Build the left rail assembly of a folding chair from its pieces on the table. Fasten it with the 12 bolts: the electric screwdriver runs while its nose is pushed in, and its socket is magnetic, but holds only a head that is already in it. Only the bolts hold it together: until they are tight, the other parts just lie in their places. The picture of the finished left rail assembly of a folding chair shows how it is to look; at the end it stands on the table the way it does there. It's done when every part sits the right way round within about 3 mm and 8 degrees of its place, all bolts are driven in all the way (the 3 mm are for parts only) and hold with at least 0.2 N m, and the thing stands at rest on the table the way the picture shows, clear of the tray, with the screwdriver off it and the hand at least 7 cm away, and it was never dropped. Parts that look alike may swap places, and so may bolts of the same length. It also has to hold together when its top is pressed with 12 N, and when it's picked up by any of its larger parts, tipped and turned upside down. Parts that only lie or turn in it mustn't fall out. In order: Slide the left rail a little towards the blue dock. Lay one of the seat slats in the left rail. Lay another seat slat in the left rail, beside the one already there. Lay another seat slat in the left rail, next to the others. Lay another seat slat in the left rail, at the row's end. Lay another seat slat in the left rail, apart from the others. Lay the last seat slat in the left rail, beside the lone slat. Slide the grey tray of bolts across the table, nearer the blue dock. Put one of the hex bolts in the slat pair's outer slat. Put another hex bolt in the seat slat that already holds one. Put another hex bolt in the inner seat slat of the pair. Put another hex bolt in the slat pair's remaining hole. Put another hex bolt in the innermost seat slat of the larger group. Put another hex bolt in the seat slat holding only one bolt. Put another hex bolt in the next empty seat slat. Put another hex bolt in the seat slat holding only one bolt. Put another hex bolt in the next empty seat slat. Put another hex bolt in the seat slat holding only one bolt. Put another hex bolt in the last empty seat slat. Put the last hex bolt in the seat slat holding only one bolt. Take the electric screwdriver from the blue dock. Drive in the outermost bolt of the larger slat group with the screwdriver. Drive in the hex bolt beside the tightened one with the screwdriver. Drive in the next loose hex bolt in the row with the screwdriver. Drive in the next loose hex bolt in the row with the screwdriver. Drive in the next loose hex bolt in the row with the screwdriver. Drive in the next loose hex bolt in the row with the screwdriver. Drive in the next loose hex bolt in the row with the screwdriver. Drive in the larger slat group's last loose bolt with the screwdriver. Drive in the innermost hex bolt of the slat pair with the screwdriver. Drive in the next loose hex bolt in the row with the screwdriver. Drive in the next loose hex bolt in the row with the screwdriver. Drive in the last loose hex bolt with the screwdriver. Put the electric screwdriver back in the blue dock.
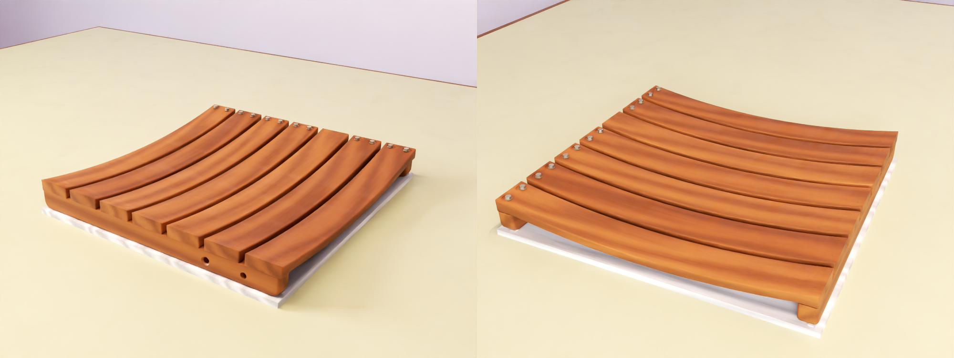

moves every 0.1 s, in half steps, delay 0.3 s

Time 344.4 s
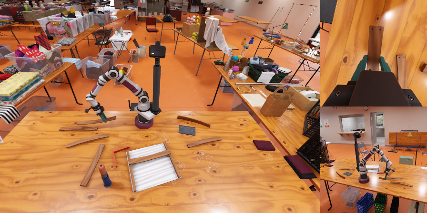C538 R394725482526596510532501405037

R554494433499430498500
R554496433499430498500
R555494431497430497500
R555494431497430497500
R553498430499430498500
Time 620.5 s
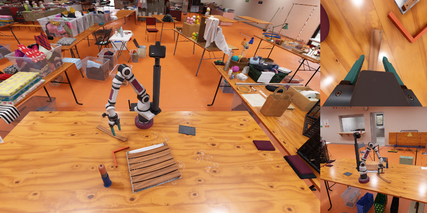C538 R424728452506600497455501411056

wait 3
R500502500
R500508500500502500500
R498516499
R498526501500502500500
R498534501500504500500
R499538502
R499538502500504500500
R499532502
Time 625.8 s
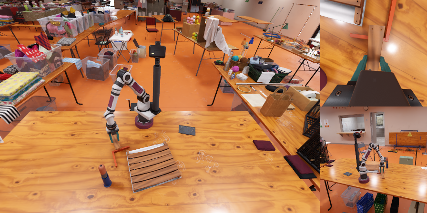C538 R426729430503600496408501460037

R557502463498566499500
R562500475498566499500
R565500484499566498500
R568500496499566498500
R569502508501566498500
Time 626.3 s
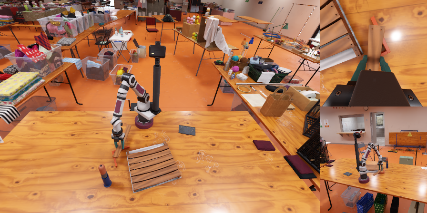C538 R438729416498600495402500521037

R569502519501568498500
R570502530501568498500
R565504534501562498500
R556508536501556496500
R541516529501544496500
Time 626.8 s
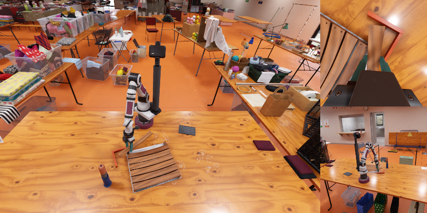C538 R456729416494600496433499574037

R529520521501532498500
R515518513501516498500
R506516506501506498500
R501510502
hold
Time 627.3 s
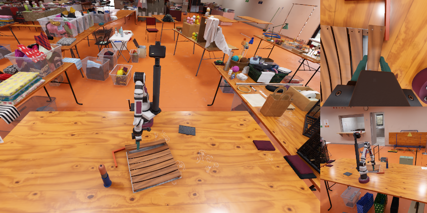C538 R468732423493600499472500596037

hold
R500500500
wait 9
R500502500501500498500
R502504499501502496500
R502504499502502494500
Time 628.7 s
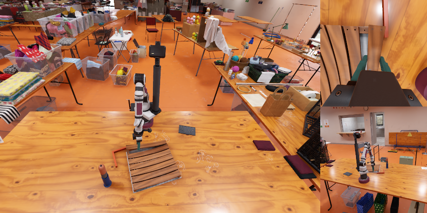C538 R469734424494600499475500597037

R500506500500502492500
R500510500
R502512501501500496500
R502512501
R502510501
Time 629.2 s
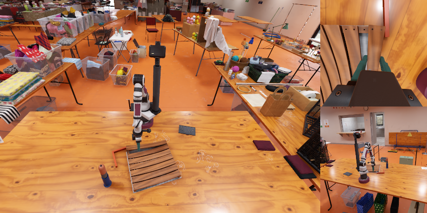C538 R469735424499600500476500597037

R500506500
R500504500
R500502500499500502500
hold
hold
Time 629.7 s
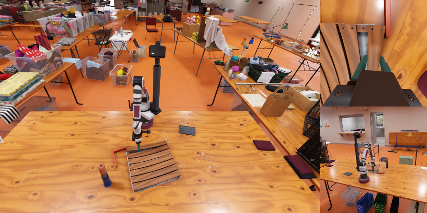C538 R470738424500600501476500597037

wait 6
R500500500
R500498500
R498496499
hold
R498500501500498500500
R498504499
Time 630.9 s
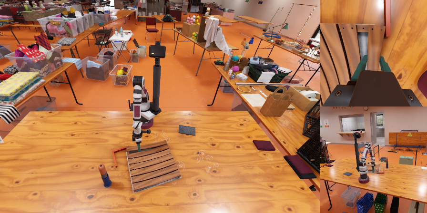C538 R470738424499600500476500597037

hold
hold
R500502500
hold
hold
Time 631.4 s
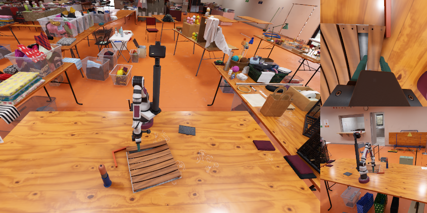C538 R469738424500600500475500597037

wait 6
R500502500500500500514
R500502500500500500513
hold
hold
hold
R500492500
